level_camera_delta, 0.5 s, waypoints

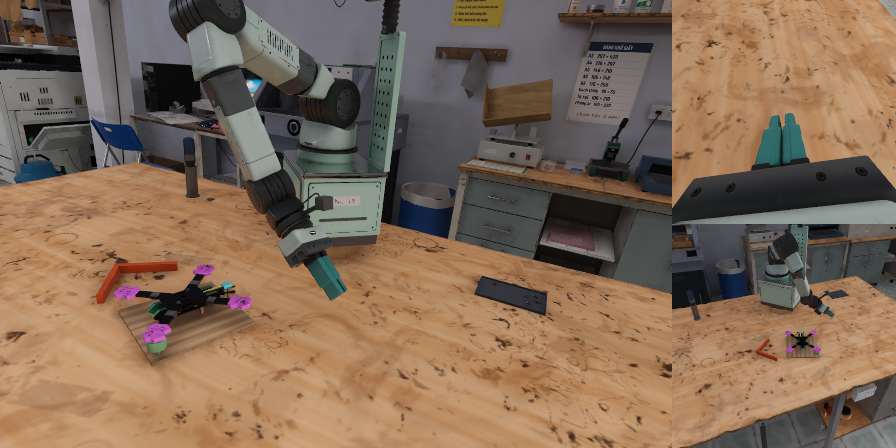R 25 366 605, 60 64 -48, -47 -21 -86, 6. Camera 1220, 3 37 93, 100 -7 0

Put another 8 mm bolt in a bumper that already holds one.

R365503537499555469494
